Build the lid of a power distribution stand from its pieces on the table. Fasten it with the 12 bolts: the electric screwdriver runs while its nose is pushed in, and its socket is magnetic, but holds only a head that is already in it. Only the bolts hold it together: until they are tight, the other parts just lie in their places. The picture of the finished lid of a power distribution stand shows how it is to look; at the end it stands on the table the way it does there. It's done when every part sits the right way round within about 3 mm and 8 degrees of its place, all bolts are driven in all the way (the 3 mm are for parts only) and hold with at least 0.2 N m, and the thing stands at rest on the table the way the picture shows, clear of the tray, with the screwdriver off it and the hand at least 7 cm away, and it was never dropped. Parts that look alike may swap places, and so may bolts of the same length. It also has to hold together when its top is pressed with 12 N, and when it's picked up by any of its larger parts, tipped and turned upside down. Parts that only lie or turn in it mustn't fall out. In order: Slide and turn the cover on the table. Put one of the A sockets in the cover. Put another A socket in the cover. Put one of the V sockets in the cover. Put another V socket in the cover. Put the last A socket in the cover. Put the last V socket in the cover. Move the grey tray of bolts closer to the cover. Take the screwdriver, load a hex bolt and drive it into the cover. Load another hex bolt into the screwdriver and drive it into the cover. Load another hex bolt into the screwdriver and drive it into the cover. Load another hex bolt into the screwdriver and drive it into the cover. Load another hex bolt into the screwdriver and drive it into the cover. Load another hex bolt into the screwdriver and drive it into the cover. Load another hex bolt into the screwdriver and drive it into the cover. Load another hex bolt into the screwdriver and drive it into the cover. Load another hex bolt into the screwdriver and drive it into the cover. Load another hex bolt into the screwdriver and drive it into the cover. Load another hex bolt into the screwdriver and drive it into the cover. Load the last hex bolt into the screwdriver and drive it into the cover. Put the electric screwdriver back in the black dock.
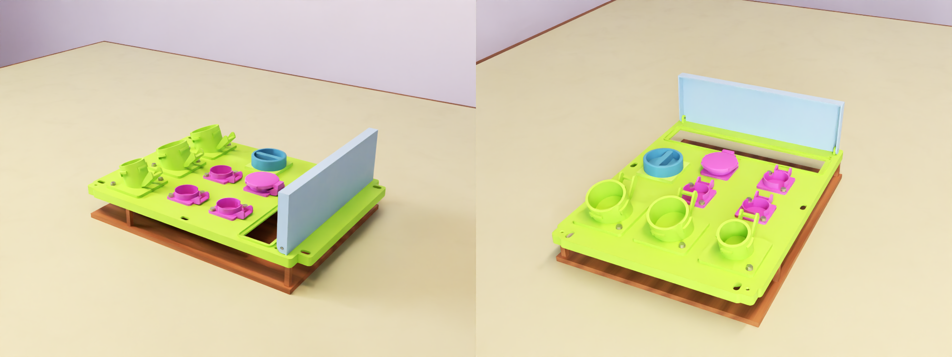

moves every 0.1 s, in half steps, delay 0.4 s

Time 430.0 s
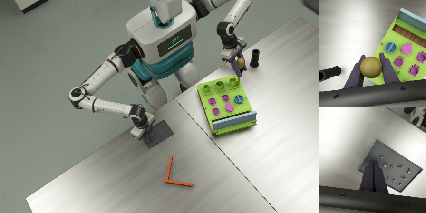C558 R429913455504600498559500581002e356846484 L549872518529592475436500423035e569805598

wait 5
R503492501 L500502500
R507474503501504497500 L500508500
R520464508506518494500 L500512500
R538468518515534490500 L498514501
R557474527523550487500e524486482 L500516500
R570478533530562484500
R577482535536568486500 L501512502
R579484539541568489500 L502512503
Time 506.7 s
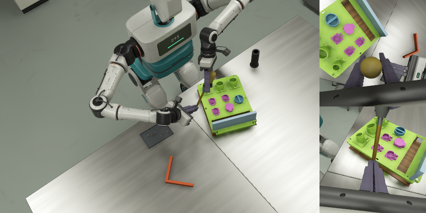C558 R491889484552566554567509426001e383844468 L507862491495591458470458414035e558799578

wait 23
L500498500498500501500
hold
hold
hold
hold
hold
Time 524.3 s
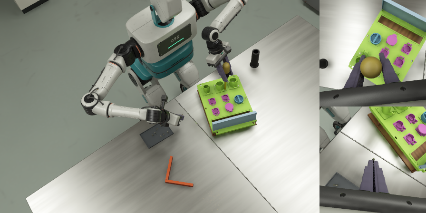C558 R475897478542580543581489442002e375843472 L532874514529592475436499423035e561799586

L501512497
L502512499
hold
R500500500 L500512500
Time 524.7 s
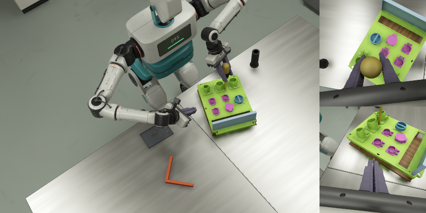C558 R489892483552568553566508425002e382844469 L532874514529592476436500423035e561799586

hold
L500512500
hold
hold
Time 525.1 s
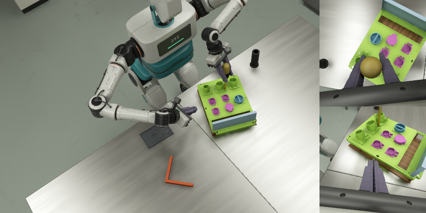C558 R489891483552567553565509425002e382844469 L532875514529593476436500423035e561799586

hold
hold
hold
hold
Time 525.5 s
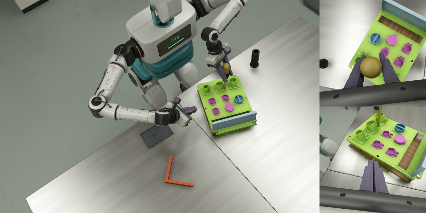C558 R489891483552567553565509425002e382844469 L532875514529592476436500423035e561799586

hold
hold
hold
L500510500
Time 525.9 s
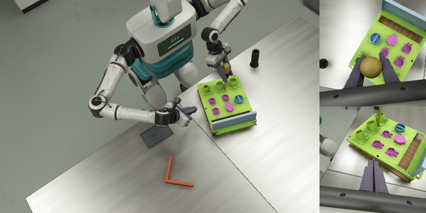C558 R489891483552567553565509425002e382844469 L532875514529593476436500423035e561799586

hold
hold
hold
hold
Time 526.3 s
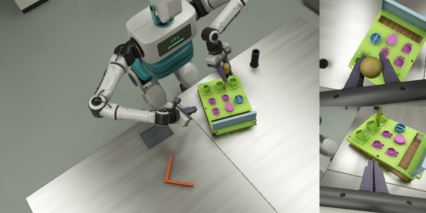C558 R489891483552567553565509425002e382844469 L532875514529593476436500423035e561799586

L500510500
hold
hold
hold
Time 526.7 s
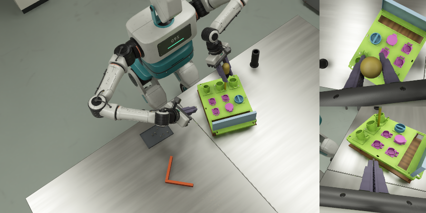C558 R489891483552567553565509425002e382844469 L532875514529593476436500423035e561799586

L500510500
hold
hold
hold
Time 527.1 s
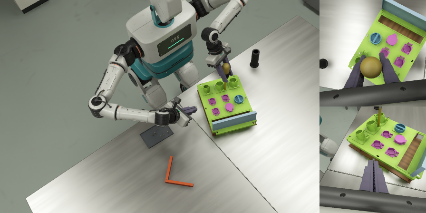C558 R489891483552567553566509425002e382844469 L532875514529592475436500423035e561799586

hold
hold
L500506500500498500500
L500500500500494500500
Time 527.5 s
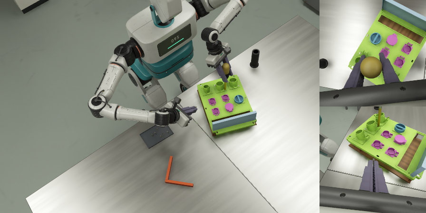C558 R489891483552567553565509425002e382844469 L532875514529592475436500423035e561799586

L500496500500494500500
L502498499500496500500
L502496499
L500494500500498500500e496490501
L500492500
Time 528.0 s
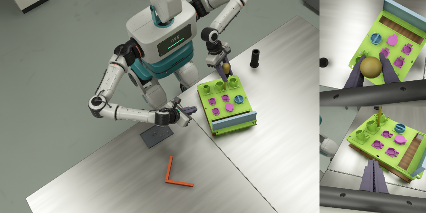C558 R489891483552567553565509425002e382844469 L532874514530592476438500422035e561799585

hold
hold
hold
L498498501
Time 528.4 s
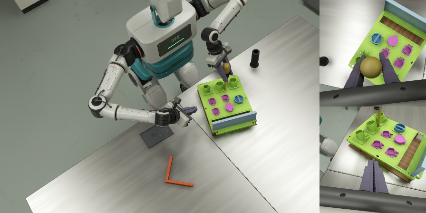C558 R489891483552567553566509425002e382844469 L532874514530593477439500420035e560798585

hold
hold
L500498500
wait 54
L500482500
L499460498
L493452493498504504500
L484460487494510509500
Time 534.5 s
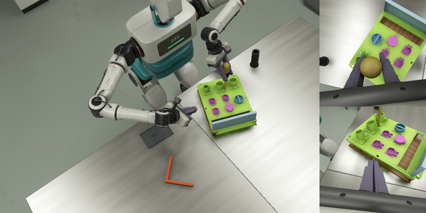C558 R489891483552567553565509425002e382844469 L532873514530593477439500420035e560797585

L471470471488518515500
L455476458484526520500
L448480451478532522500e521522510
L445482450475534524500
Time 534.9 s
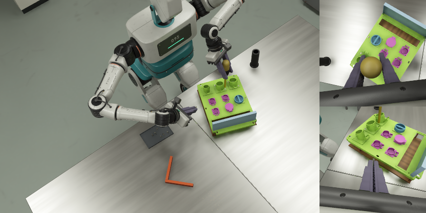C558 R489891483552567553566509425002e382844469 L532868513530593477439500421035e560796587

L445482450474532522500
L445484450473532521500
L444486453472530519500
L451488458474524515500e518528498
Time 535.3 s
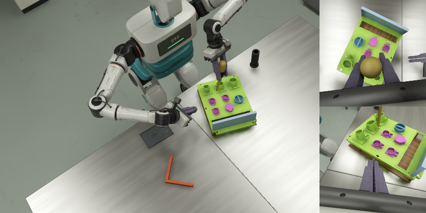C558 R489891483552567553565509425002e382844469 L524862506513593465428484432035e563799589

L463500470482516509500
L473514482491508504500
L484516491497504502500
hold
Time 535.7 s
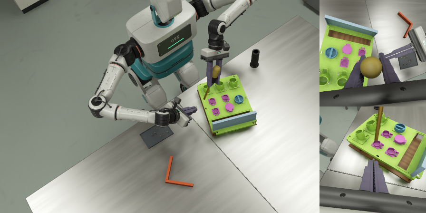C558 R489891483552567553565509425002e382844469 L511858494485582445418458460035e569808589

R500498500
hold
hold
L500498500
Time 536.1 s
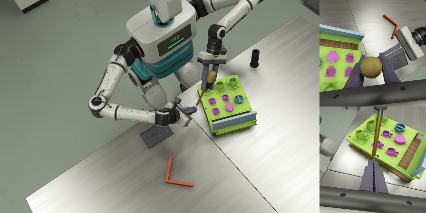C558 R489891483552567553565509425002e382844469 L504860489477576439418451471035e570811586

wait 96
R500500500502498499500
R502498506507492500500
R504494509513488501500
R504492507
R504494502
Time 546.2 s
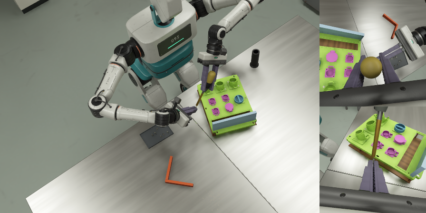C558 R489891483552567553565509425002e382844469 L504860489477576440418451471035e570811586

R503494501
R503496501499502498500
R501498502495510496500
R501498502491520494500
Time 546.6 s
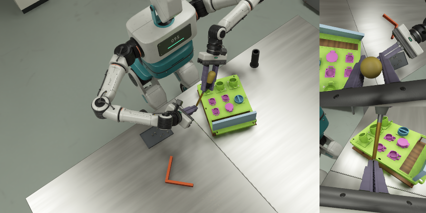C558 R490890484548564560570513430002e386845467 L505860489477576440418451471035e570811586

R500498500490522492500
R500498500493516493500
R498498501502498499500
R498498501508486504500
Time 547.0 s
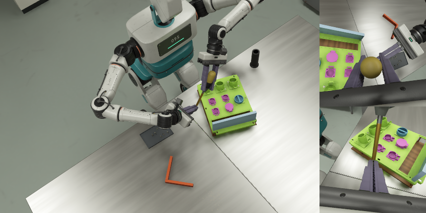C558 R490890484551565557568511427002e384844468 L505860489477576440418451471035e570811586

R500500500507488503500
hold
hold
hold
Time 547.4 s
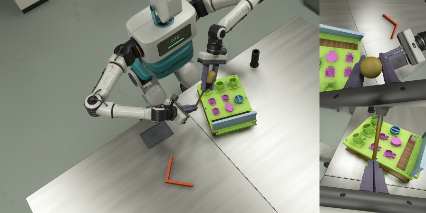C558 R490890484559565547559505420002e378844470 L504860489476576440418451471035e570811586

hold
hold
hold
hold
